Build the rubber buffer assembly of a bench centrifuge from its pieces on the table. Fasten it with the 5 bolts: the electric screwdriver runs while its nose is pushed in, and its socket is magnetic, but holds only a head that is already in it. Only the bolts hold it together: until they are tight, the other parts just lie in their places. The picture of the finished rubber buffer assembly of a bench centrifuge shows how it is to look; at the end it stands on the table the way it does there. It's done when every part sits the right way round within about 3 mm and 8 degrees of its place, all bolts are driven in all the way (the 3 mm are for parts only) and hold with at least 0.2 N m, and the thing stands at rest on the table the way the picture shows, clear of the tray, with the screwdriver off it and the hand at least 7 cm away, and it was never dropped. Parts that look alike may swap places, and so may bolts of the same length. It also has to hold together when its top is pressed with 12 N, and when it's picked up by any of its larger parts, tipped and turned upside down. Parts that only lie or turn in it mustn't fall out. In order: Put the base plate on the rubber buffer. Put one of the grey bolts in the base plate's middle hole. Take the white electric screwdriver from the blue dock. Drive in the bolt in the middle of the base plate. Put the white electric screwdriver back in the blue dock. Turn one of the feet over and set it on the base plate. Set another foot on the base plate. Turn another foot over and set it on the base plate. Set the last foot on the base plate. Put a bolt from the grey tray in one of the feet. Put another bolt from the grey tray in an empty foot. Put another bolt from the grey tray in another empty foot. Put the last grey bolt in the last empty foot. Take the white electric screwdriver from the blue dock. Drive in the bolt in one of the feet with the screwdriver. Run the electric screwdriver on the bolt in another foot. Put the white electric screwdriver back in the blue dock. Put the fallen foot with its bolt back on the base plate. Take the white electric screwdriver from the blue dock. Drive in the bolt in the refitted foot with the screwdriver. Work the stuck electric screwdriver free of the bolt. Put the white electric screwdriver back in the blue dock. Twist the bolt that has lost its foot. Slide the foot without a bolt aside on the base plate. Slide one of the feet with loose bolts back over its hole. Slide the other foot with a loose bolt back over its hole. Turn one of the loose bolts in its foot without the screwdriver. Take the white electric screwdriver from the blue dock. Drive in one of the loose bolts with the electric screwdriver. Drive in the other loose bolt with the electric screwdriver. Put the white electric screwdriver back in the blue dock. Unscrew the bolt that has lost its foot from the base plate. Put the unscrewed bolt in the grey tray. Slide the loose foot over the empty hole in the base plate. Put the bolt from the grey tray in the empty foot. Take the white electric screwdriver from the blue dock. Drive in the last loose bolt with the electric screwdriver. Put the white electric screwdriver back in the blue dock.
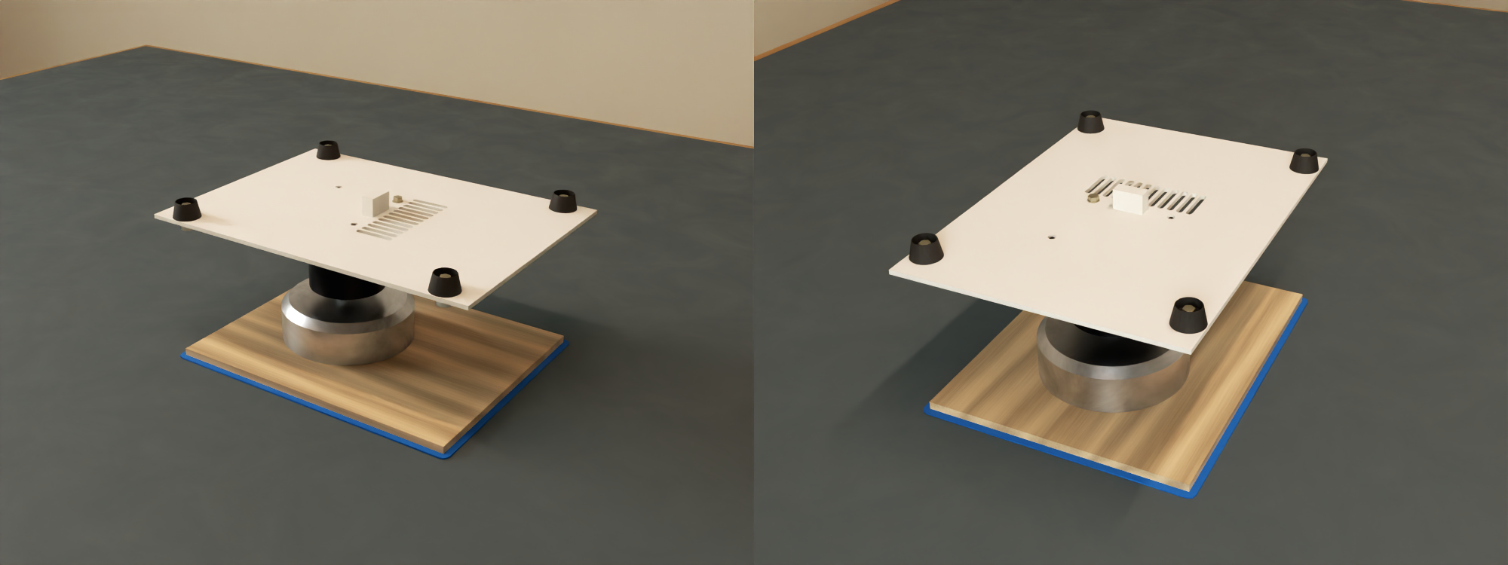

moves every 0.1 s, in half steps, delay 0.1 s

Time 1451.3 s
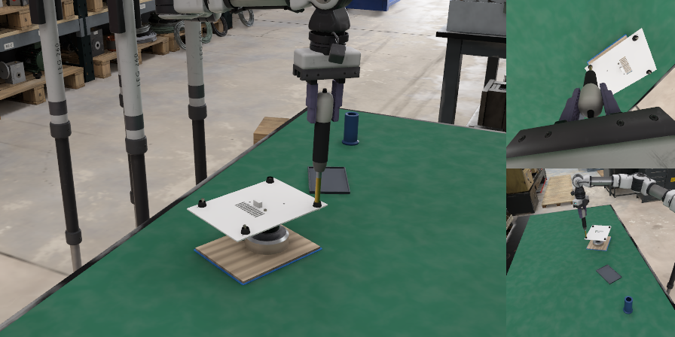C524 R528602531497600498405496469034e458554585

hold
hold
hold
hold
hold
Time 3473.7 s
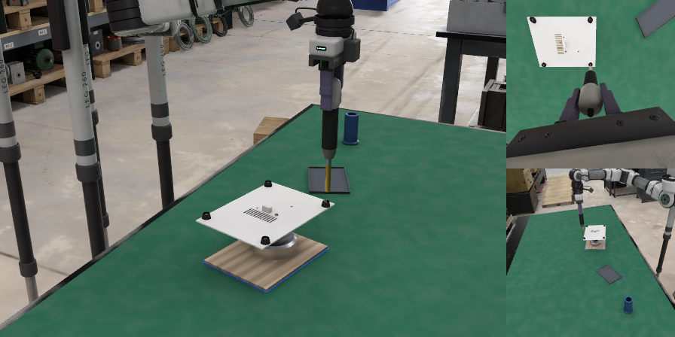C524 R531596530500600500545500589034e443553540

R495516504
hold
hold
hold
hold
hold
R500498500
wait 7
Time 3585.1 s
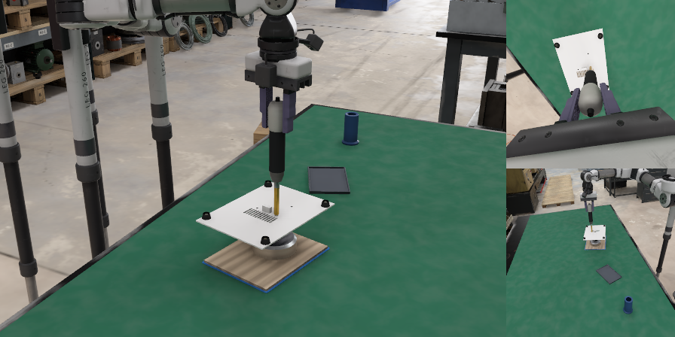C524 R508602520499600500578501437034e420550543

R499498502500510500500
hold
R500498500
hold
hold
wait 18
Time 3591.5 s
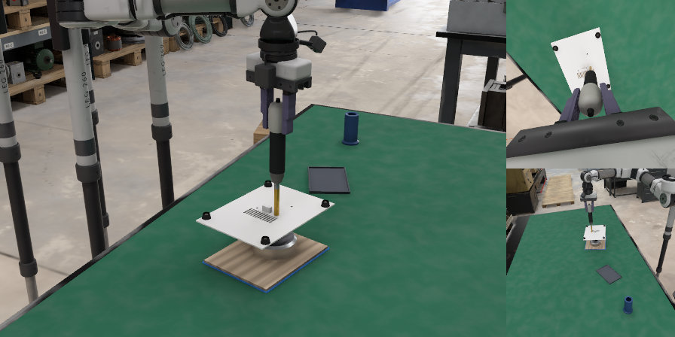C524 R508603520499600500575500433034e420550543

hold
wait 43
R500500500
R500502500
hold
R500504500
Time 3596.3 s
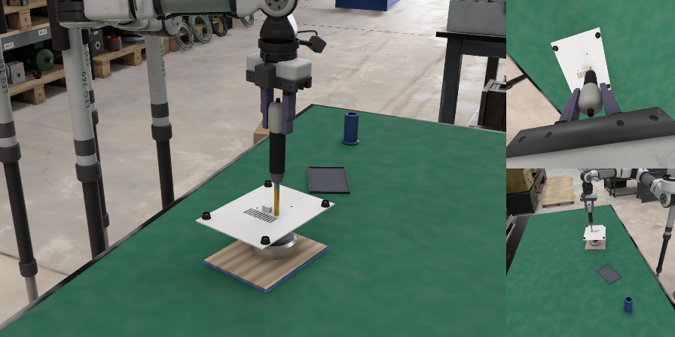C524 R508603520499600500575500434034e420550543

R500506500
R500508500
R500508500
hold
hold
hold
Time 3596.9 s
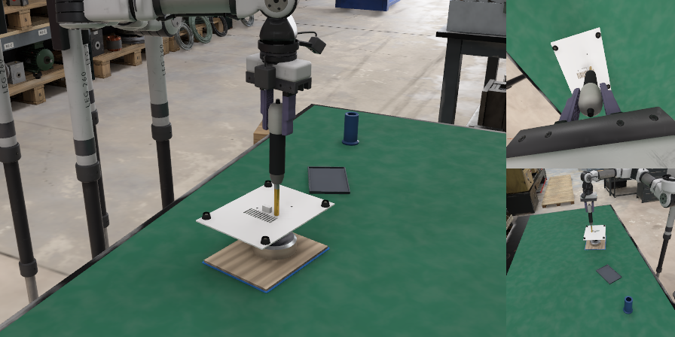C524 R508603520499600500575500434034e420550543

hold
hold
hold
hold
hold
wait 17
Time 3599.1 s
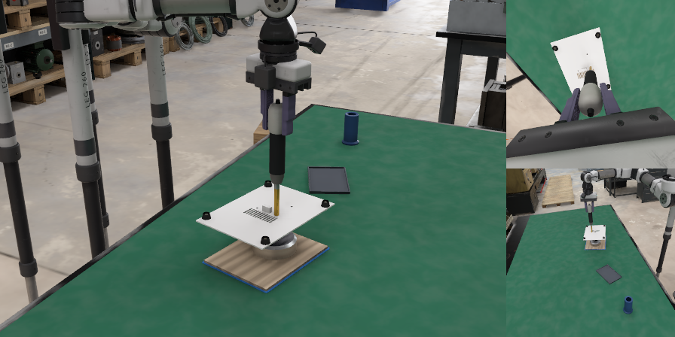C524 R508603520499600500575500434034e420550543

hold
hold
R500504500
R500502500
R500498500
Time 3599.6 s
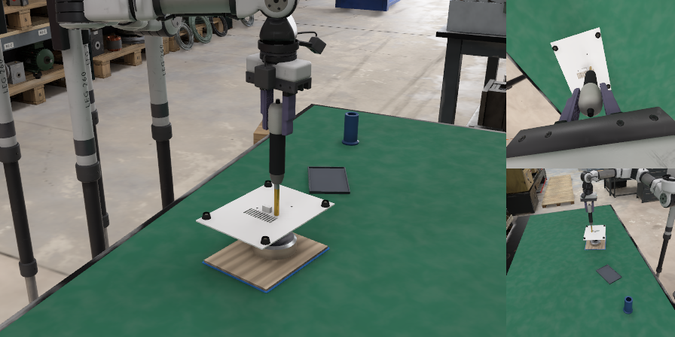C524 R508603520499600500575500434034e420550543

R500496500
R500494500
R500492500
R500490500
R500488500
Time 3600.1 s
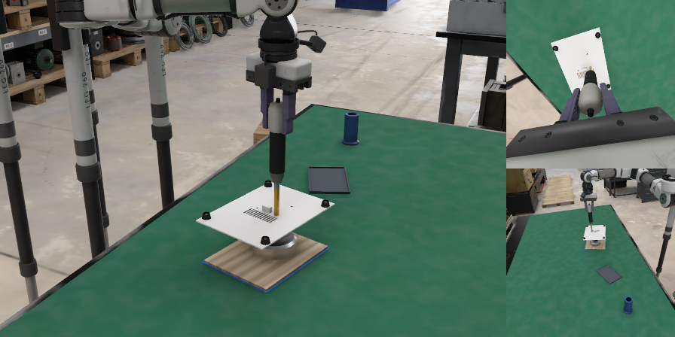C524 R508602520499600500575501433034e420549543

R500490500
hold
R500494500
R499492502
R500490500
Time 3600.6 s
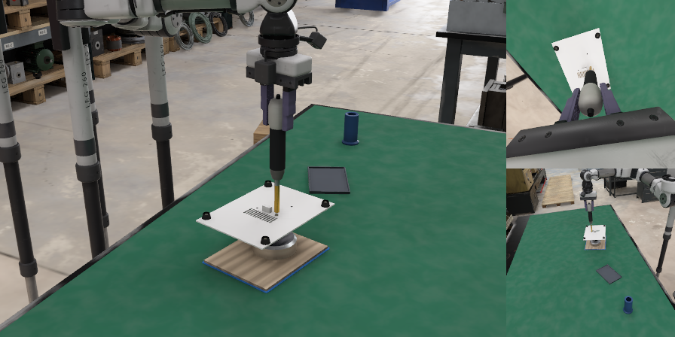C524 R508600520499600500575501434034e421549543

R500490500
R500490500
R500490500
R500492500
hold
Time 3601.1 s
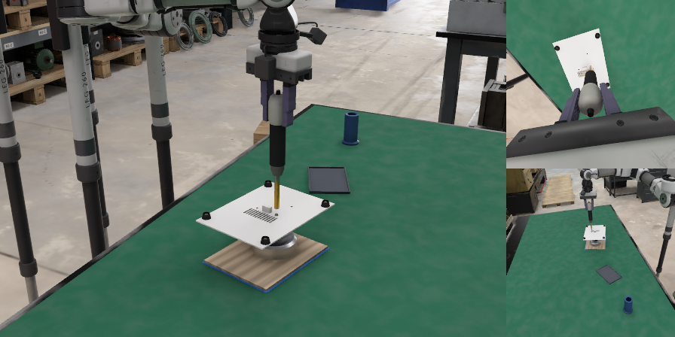C524 R508599520499600500575501434034e421548543

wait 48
R500494500
R500492500
R500486500
R499482504500498500500
R498476516500492500500
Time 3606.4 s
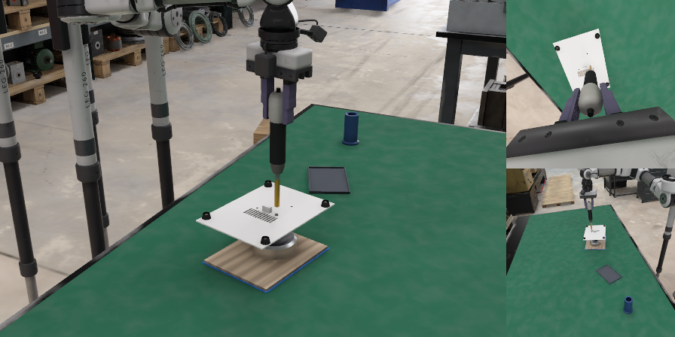C524 R508597520499600500575501434034e421547544

R493474532500480500500
R490472553500464500500
R490474570500448500500
R492478587500432500500
R492484594500426500500
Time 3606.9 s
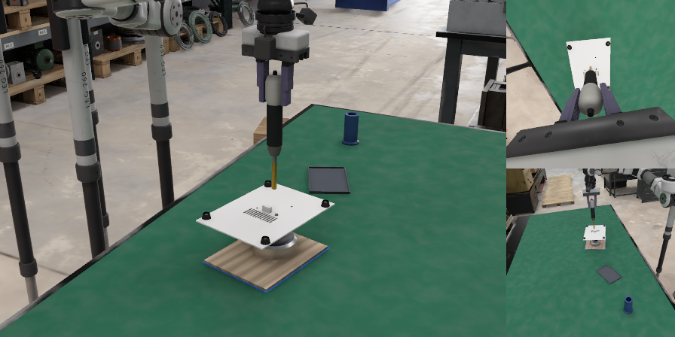C524 R506591532500600499591500457034e417545545

R492492590500432500500
R491498576502446501500
R492500554502464501500
R495498534502480501500
R498498516500492500500
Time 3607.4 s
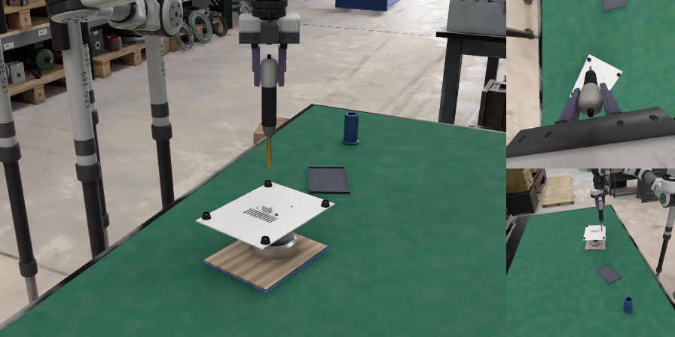C524 R504590550500600499600500503034e415547545

hold
hold
hold
hold
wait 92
R500506503
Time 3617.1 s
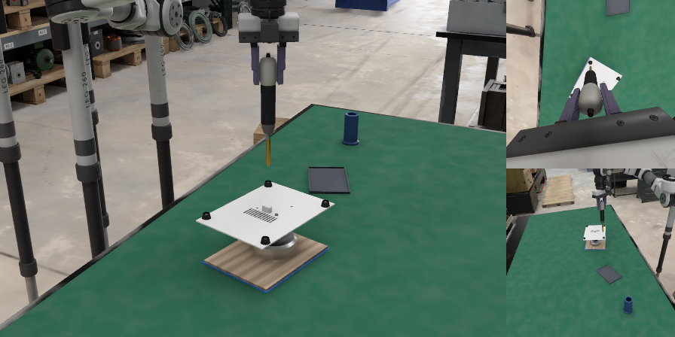C524 R504590552500600499600500505034e415547545

R501514506
R500526507
R498532509
R497532508
R498524506
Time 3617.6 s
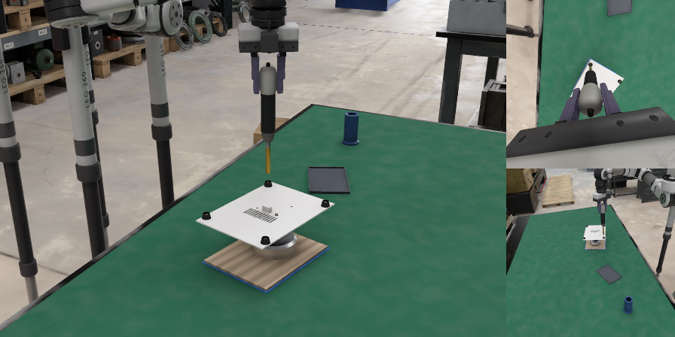C524 R504597553500600499600500505034e414550544

R498516503
R499510502
hold
hold
hold
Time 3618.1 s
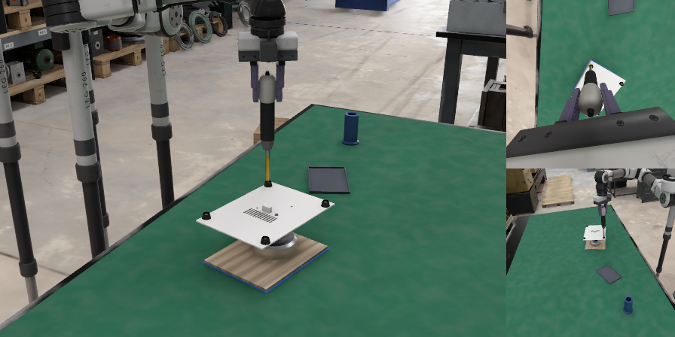C524 R504599554500600499600500505034e414551544

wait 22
R501498498
R501500498
hold
R500502500
R498502499
hold
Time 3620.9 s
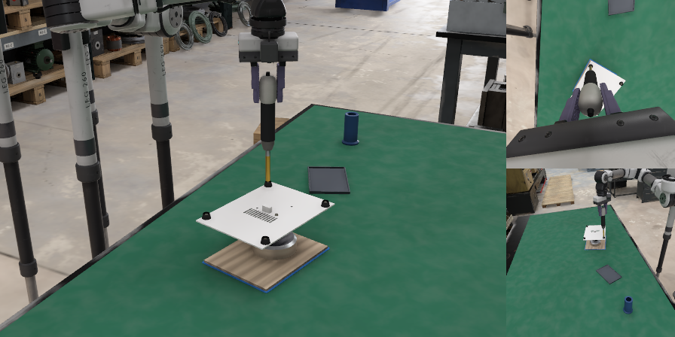C524 R504600553500600499600500505034e414551544

R497500500
hold
hold
R500500500
R501502498
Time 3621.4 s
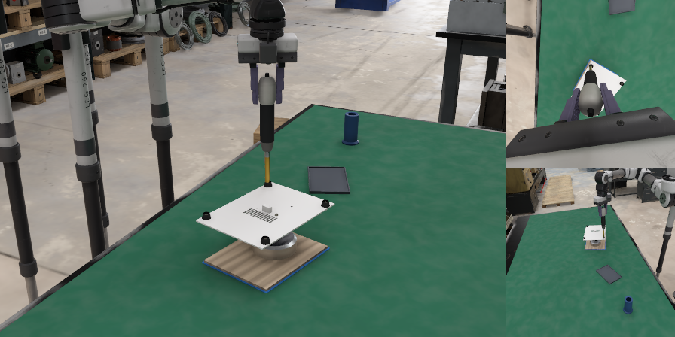C524 R503600553500600499600500505034e414552544

hold
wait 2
R500504500
hold
hold
R501502498
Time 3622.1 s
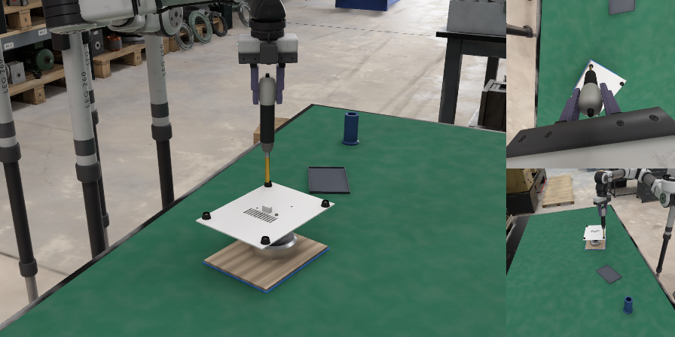C524 R504600553499600499600501505034e414552544

hold
hold
hold
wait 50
R502500501
R502498501
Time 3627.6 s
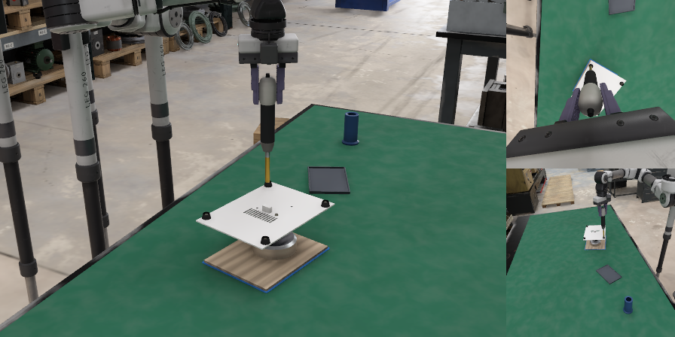C524 R504600553499600499600501505034e414552544

R502498501
hold
R500498503
hold
hold
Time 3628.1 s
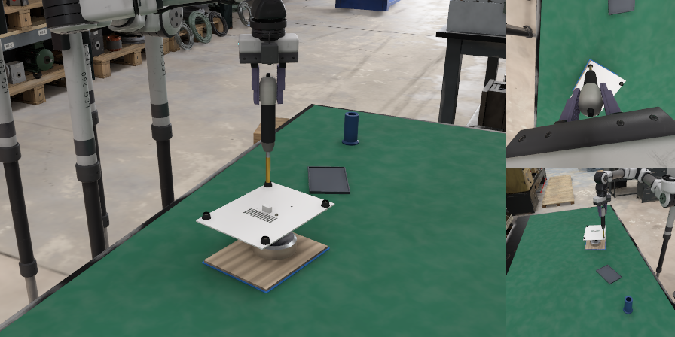C524 R504600553500600499600500505034e414552544

R500498500
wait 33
R500498500
hold
hold
hold
hold
hold
hold
hold
hold
hold
hold
hold
hold
hold
hold
hold
hold
hold
hold
hold
hold
hold
R500500500
hold
R500500500
R500500500
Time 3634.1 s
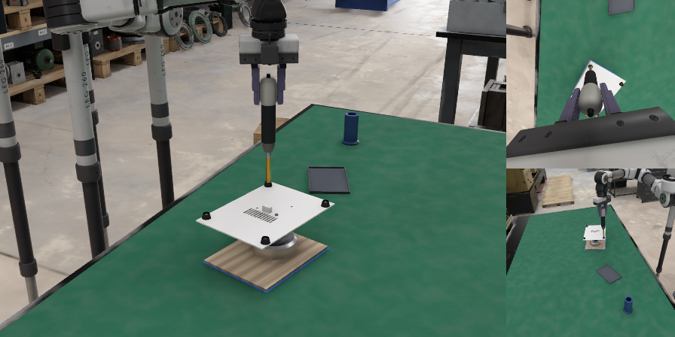C524 R504601553500600499600500505034e415552544

hold
R500500500
hold
R502500501
hold
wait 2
